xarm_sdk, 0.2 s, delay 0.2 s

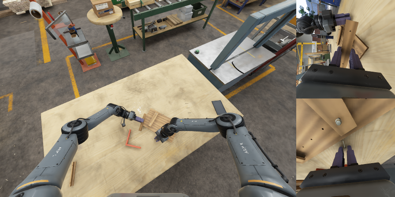R 278 -75 17, -24 34 -91, -83 -56 1, 14. L 421 58 83, -25 -88 -40, 12 39 -91, 28. Base. Head 0 64. Camera 222 0 930, 44 0 -90, 0 -100 0
right.set_servo_cartesian([278.0, -74.9, 16.8, 179.6, 24.8, -56.1])
right.set_gripper_position(127)
left.set_servo_cartesian([421.4, 57.8, 82.8, -113.8, 0.3, 163.7])
left.set_gripper_position(249)
base.move(0.0, 0.0, 0.0)
head.move(0.1, 64.1)

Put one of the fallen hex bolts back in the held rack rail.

right.set_servo_cartesian([278.0, -74.9, 14.8, 179.7, 24.7, -56.1])
right.set_gripper_position(0)
left.set_servo_cartesian([421.4, 58.0, 82.8, -113.8, 0.3, 163.7])
left.set_gripper_position(163)
base.move(-0.1, 0.0, 0.0)
head.move(0.2, 64.1)
